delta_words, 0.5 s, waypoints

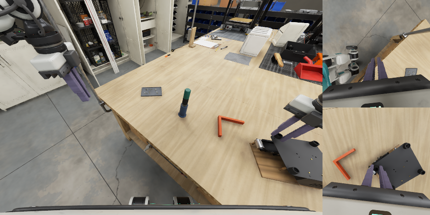R 479 399 207, 1 100 0, 56 0 -83, 21. L -289 276 305, 0 100 -1, -18 1 98, 10. Base. Head 0 48. Camera 509, 0 74 67, 100 0 0

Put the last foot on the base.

R down 5 away 1 tipaway 0 close 21 L right 0 open 1 B500500500
